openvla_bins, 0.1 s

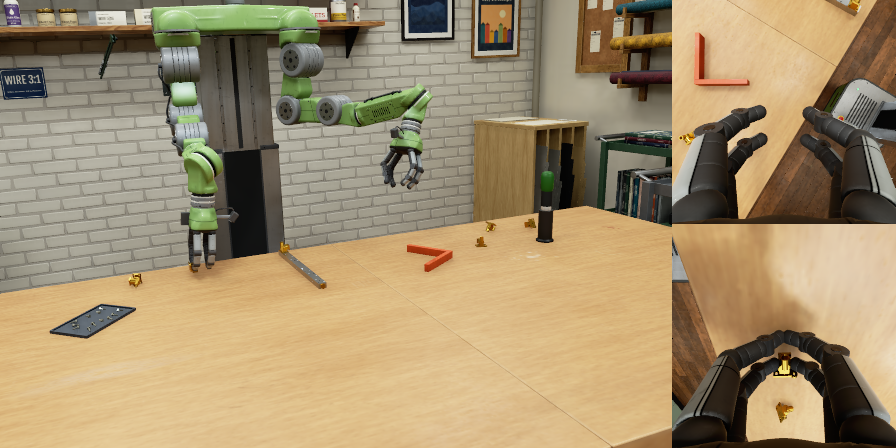R -343 102 1494, -6 98 20, 39 21 -90, 0, tips 18 -5 145, 18 5 145, -18 14 146, -18 -12 146. L 182 -122 1703, -23 97 -9, -77 -12 62, 40, tips 18 28 146, 18 -28 146, -18 -28 146, -18 28 146. Base. Camera 1242, -5 -97 -25

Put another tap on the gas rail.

127 119 127 125 136 117 1 128 128 128 128 128 128 128 128 128 128 128 128 128 128 128 128 128 128 80 128 128 128 128 128 128 128 128 128 128 128 128 128 128 128
